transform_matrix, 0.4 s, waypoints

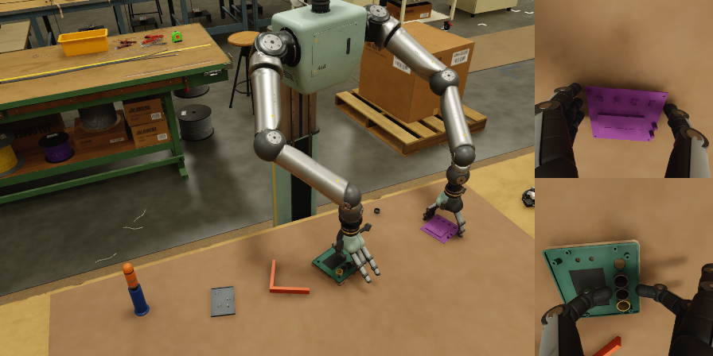R 529 -236 37, 4 1 -100, 99 13 4, 29, tips 0 -24 128, 23 102 129, 0 23 130, -23 103 129. L 576 202 18, -2 0 -100, 100 8 -2, 119, tips 0 69 145, 23 -68 147, 0 -68 147, -23 -68 147. Base. Camera 1294 -1003 1190, -69 42 -59, 55 84 -5
right matrix: -0.131 0.991 0.041 0.529 0.991 0.131 0.008 -0.236 0.002 0.041 -0.999 0.037; gripper: 0.029; thumb: 0.000 -0.024 0.128; index: 0.023 0.102 0.129; middle: 0.000 0.023 0.130; ring: -0.023 0.103 0.129
left matrix: -0.081 0.997 -0.015 0.576 0.997 0.081 -0.003 0.202 -0.001 -0.016 -1.000 0.018; gripper: 0.119; thumb: 0.000 0.069 0.145; index: 0.023 -0.068 0.147; middle: 0.000 -0.068 0.147; ring: -0.023 -0.068 0.147
base: 0.000 0.000 0.000

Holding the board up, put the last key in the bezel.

right matrix: -0.131 0.991 0.041 0.529 0.991 0.131 0.007 -0.236 0.002 0.041 -0.999 0.037; index: 0.023 0.102 0.130
left matrix: -0.082 0.996 -0.014 0.576 0.997 0.082 -0.002 0.203 -0.001 -0.014 -1.000 0.018; gripper: 0.105; thumb: 0.000 0.061 0.145; index: 0.023 -0.060 0.147; middle: 0.000 -0.060 0.147; ring: -0.023 -0.060 0.147
